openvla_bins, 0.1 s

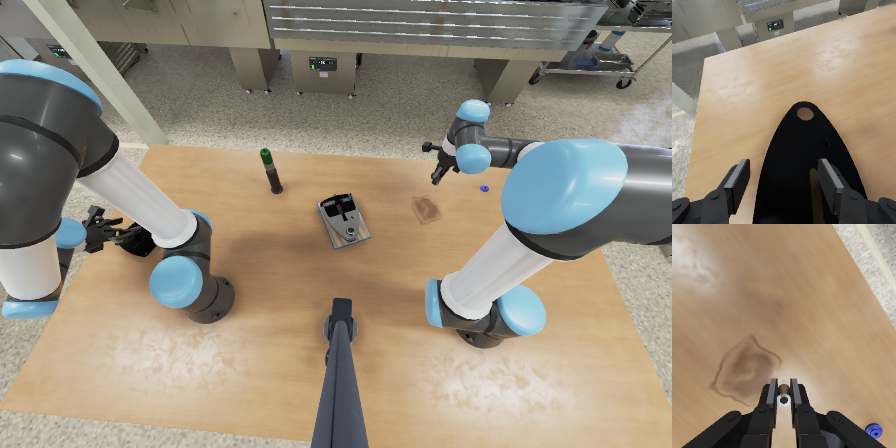R 368 -166 937, 0 48 88, 67 -65 35, 13. L -714 6 881, 21 -27 94, 91 41 -8, 68. Camera 846, 0 -48 -88

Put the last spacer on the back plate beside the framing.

110 130 126 128 128 128 25 128 128 128 128 128 128 204
